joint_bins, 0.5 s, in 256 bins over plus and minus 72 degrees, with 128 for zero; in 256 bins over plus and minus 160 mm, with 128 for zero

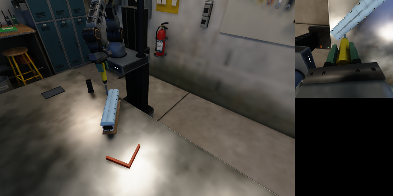R joints -36 20 105 14 51 103, 401 297 1061, -5 20 -98, 97 26 1, 30. Torso joints 565. Base. Camera 835 1017 1476, -60 -51 -62, -66 75 2

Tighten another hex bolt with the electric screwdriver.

128 129 128 128 127 127 41 128 128 128 128
